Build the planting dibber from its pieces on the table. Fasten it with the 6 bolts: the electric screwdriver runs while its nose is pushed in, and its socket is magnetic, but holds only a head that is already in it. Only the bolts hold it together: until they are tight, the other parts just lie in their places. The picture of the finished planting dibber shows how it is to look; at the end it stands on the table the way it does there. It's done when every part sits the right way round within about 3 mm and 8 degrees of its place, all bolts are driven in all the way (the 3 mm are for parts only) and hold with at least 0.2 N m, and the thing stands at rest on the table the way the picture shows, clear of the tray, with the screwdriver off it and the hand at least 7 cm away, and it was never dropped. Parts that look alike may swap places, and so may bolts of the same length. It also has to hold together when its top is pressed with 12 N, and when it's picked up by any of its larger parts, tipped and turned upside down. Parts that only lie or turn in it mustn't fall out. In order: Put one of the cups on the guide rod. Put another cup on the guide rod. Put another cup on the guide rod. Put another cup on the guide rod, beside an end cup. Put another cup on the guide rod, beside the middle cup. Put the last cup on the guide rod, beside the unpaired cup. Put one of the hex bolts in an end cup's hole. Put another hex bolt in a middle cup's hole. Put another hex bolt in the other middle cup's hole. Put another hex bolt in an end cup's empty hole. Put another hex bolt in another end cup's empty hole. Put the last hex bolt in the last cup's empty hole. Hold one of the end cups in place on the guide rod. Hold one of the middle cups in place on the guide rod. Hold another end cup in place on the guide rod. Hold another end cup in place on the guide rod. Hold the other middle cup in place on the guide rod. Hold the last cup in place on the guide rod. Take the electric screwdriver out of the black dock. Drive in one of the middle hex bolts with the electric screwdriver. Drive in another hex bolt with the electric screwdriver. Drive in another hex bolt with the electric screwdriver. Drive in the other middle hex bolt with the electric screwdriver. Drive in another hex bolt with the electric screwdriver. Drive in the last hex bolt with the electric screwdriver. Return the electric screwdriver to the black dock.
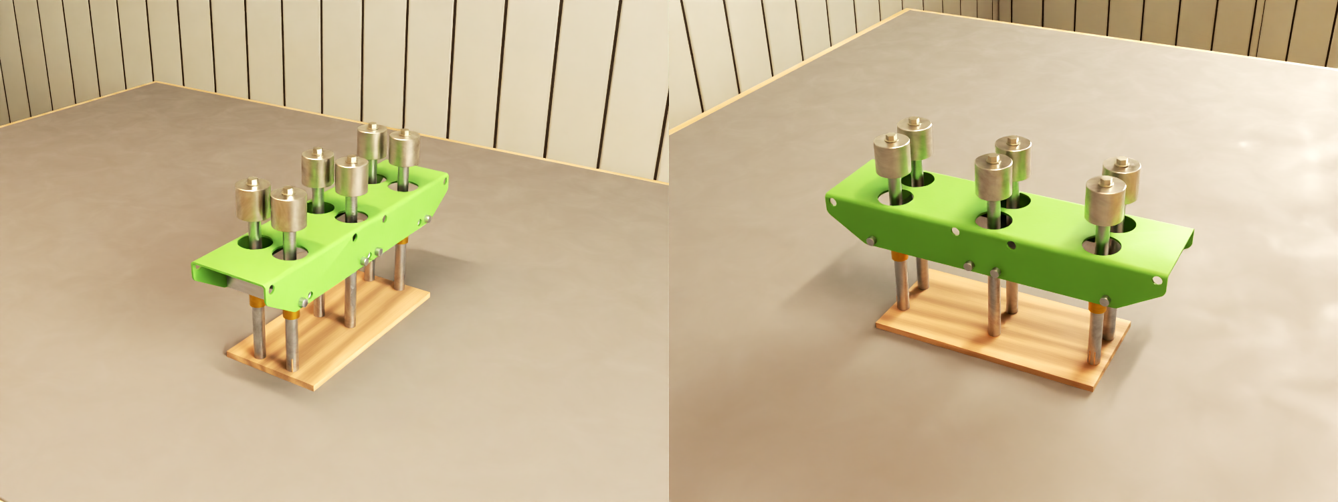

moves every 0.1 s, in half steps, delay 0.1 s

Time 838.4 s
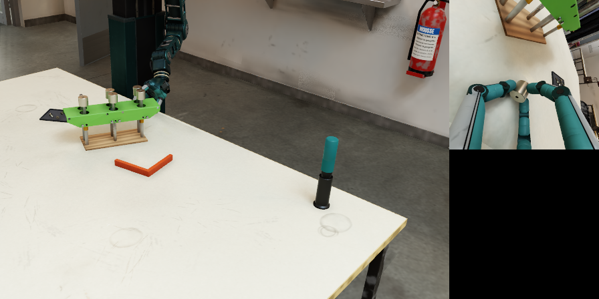C527 R430694700441553439419457541024t500475651i512507649m480511651e460642806

R499470498m512492494
R492448486499506491500i494496497m513492494
R482432471499516479500i494496497m513492494
R473426460501522471500m512492494
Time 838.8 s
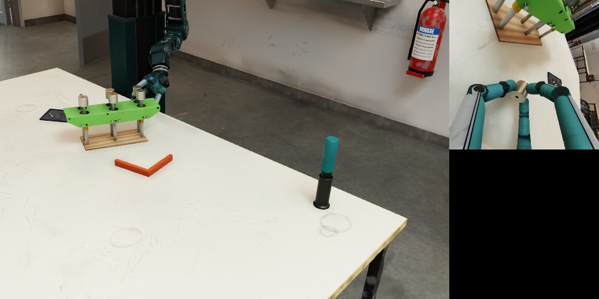C527 R429686698442556441419461543024t500475651i511506649m480511651e461642806

R471432457503526466500m512492494
R468440456503528463500m512492494
R467446454502528461500m512491494
R466450455500528462500t500512495m512491494
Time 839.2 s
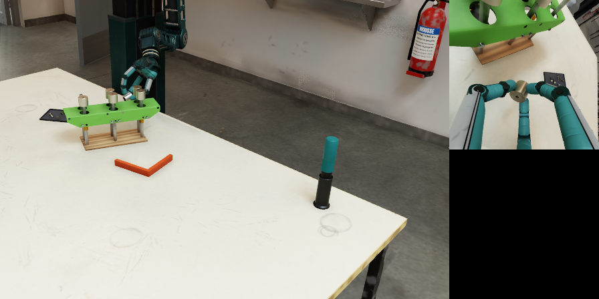C527 R423673689448571453421481558024t500475651i511506649m480511651e460647789

R467454454501528464500i494496497m512491494
R467458454501528464500i494496497m512491494
R467458454500528462500i494496497m512491494
R465460454502528461500i494496497m512491494
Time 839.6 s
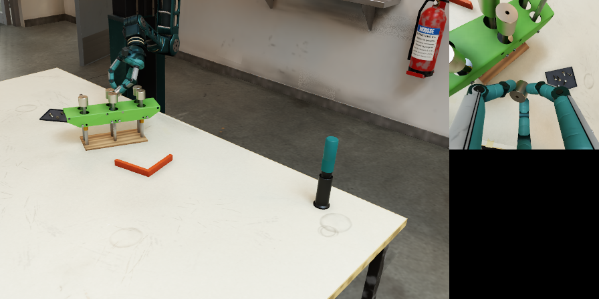C527 R416664680461584463432501574024t500475651i511506649m480511651e452648768

R463462455503528463500i494496497m512491494
R465464454501528464500i494496497m512491494
R467466454500528462500i495496497m512491494
R469468456500528462500m512491494
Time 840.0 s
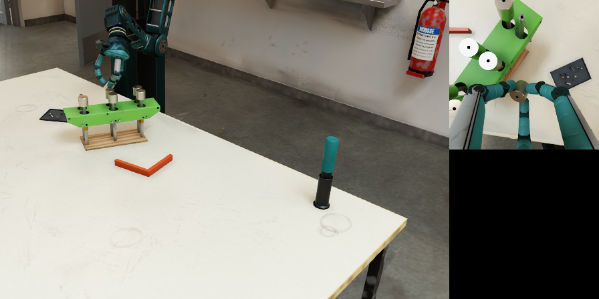C527 R409656670479593471451516586024t500475651i511506650m480511651e441644750

R467470457500528462500i495496497m512490494
R468472459500528462500i495496497m512490494
R470474458500528462500i495496497m512490494
R469478456501528464500i495496497m512490493
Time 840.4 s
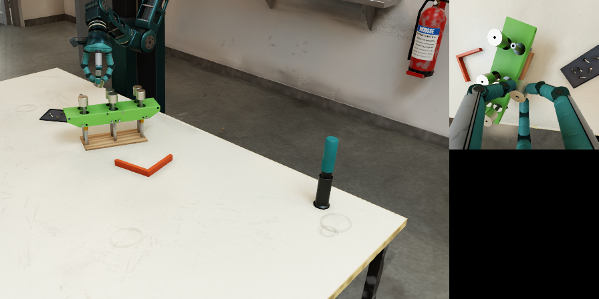C527 R403650661501597474477526594024t500475651i511506650m480511651e430637738

R469480456501528464500m512490493
R468486456500528462500m512490493
R465492458500528462500m512490493
R468498463501526467500m512490493
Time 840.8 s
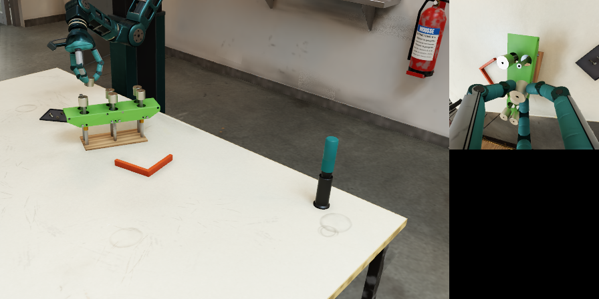C527 R396647651523593473504527596023t500475651i511506650m480511651e421629731

R474504469499522472500m512490493
R482514478499516479500i495496498m511490494
R490522487500510488500i495496498m511490494
R496520493500506496500i495496498m511490494
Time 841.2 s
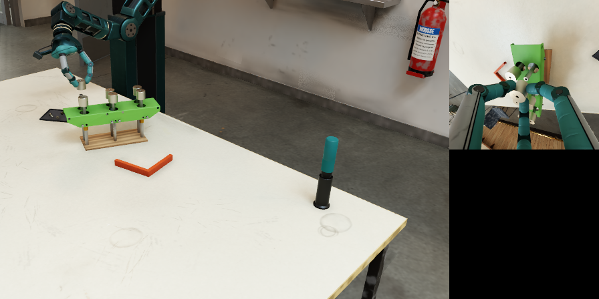C527 R392648645537588469523523595024t500475651i511506650m480511651e415623727

Ri495496497m511489494
Ri495496497m511489494
Ri495496497m511489494
Ri495496497m511489493
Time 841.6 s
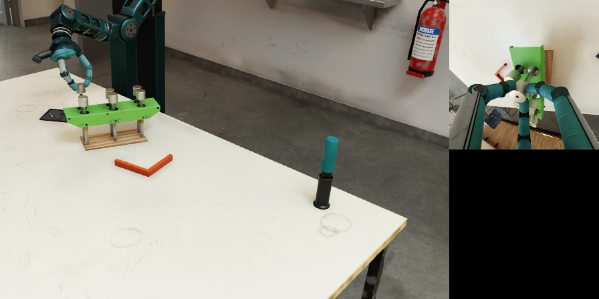C527 R392650644537587469525523594023t500475651i511506650m480511651e415623727

Ri495496497m511489493
Ri495496497m511489493
Ri495496497m511489493
Ri496496497m511489494
Ri496496497m511489494
Rm511489494
Ri496497498m511489494
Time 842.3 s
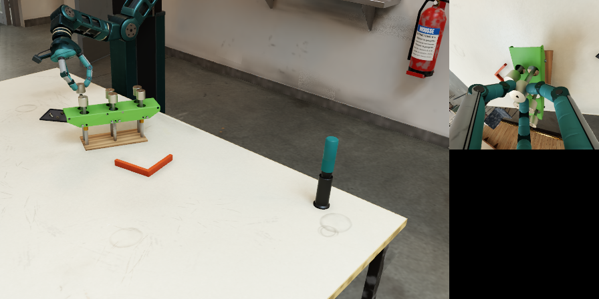C527 R392650645537587469525523594023t500475651i511506650m480511651e415623727

Ri496497498m511489493
Ri496497498m511489493
Ri496497498m511488493
Ri496497498m511489494
